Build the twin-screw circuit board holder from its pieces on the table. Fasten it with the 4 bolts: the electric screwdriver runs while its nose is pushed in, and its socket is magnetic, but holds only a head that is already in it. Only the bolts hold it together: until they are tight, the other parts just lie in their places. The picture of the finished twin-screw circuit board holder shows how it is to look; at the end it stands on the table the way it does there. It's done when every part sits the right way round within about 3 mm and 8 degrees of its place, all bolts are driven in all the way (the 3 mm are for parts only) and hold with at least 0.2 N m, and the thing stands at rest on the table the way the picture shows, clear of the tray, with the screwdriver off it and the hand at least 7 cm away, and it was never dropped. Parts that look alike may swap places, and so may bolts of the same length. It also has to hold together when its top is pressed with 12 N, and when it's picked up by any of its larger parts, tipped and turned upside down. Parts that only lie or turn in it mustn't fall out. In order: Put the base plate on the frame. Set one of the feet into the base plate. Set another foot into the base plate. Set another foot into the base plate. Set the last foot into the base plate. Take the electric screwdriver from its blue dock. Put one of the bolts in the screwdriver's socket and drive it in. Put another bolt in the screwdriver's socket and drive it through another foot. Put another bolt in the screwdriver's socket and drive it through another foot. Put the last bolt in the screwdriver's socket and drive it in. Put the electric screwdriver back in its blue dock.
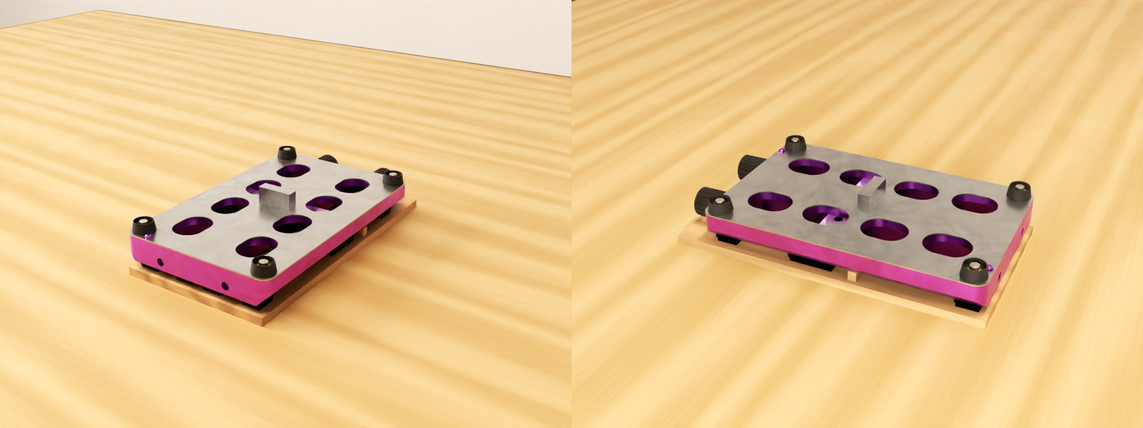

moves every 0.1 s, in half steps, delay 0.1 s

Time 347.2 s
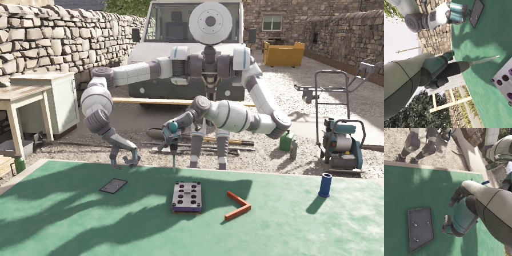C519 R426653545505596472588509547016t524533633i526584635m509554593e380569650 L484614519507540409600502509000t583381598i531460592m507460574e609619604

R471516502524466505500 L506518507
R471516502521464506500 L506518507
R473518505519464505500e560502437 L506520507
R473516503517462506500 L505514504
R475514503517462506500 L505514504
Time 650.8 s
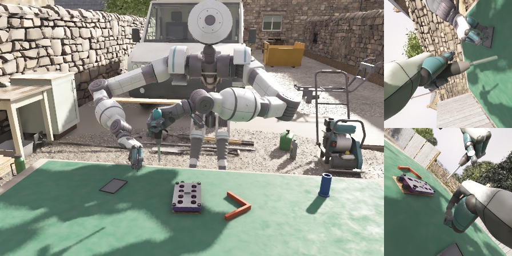C519 R439652542515584448544448427000t525549633i528567636m509555582e364593685 L458597511447539425582503443000t585382597i530461589m507460573e610588581

R469510497528522483500
R468512499528520483500
R468512499526520482500
R468514501526520482500
R465516497528522483500
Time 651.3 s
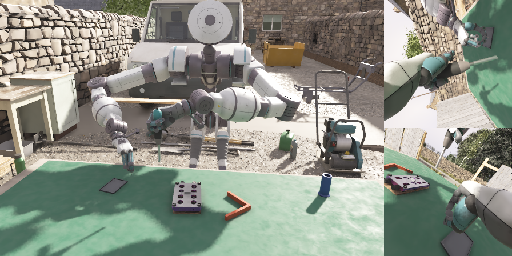C519 R432656543522591466522461410000t525549633i528567636m509555582e363589683 L458597511447539425582503443000t585382597i530461589m507460573e610588581

R463518497528522483500
R461518496527520480500
R458522499527520480500
R454522498526520482500
R458526499525518484500
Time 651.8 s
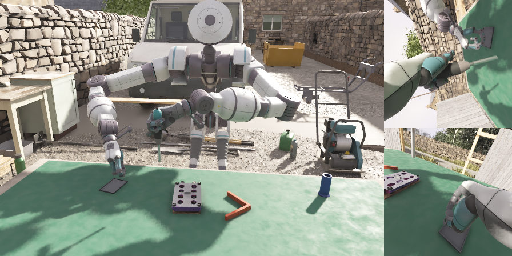C519 R423661543533593483500482402000t525549633i528567636m509555582e363586681 L458597511447539425582503443000t585382597i530461589m507460573e610588581

R458526497523516485500
R462528499519514488500
R465526497514510492500
R477518500508506496500
R485510501
